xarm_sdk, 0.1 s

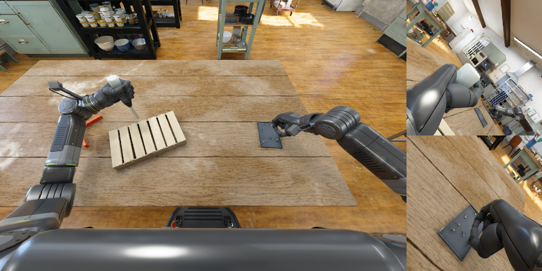R 426 -317 834, 0 0 -100, 97 26 0, 0, tips 18 42 106, 20 52 106, 7 45 63, -10 43 56, -22 42 51. L 493 249 998, -26 -96 8, -96 24 -14, 0, tips 35 -63 103, 20 -36 71, 5 -34 71, -9 -30 66, -21 -28 66. Base. Head 0 53. Camera 104 0 1322, 53 0 -85, 0 -100 0
right.set_servo_cartesian([425.9, -317.0, 834.0, 179.9, -0.3, 104.9])
right.set_gripper_position(0)
right.move_thumb(18.5, 41.9, 105.5)
right.move_index(19.7, 52.0, 106.4)
right.move_middle(6.6, 45.1, 62.7)
right.move_ring(-10.0, 42.7, 56.1)
right.move_little(-21.7, 42.1, 51.1)
left.set_servo_cartesian([493.3, 249.2, 998.4, -61.7, -80.6, 137.1])
left.set_gripper_position(0)
left.move_thumb(35.4, -63.2, 102.8)
left.move_index(19.6, -35.6, 71.2)
left.move_middle(5.4, -34.1, 70.9)
left.move_ring(-8.8, -29.6, 66.2)
left.move_little(-21.1, -28.4, 65.6)
base.move(0.0, 0.0, 0.0)
head.move(0.1, 53.3)

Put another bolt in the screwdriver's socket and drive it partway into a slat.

right.set_servo_cartesian([425.9, -317.0, 834.1, 179.9, -0.3, 104.9])
right.set_gripper_position(4)
right.move_thumb(18.5, 46.8, 102.5)
right.move_index(20.0, 48.4, 103.9)
right.move_middle(6.5, 45.2, 62.7)
right.move_ring(-10.4, 42.1, 56.7)
right.move_little(-21.0, 41.5, 51.0)
left.set_servo_cartesian([492.4, 248.0, 996.2, -64.1, -80.8, 139.5])
left.move_thumb(34.0, -65.3, 101.7)
left.move_index(21.5, -45.3, 54.9)
left.move_middle(4.9, -45.2, 55.9)
left.move_ring(-10.6, -43.7, 54.3)
left.move_little(-22.1, -40.3, 46.8)
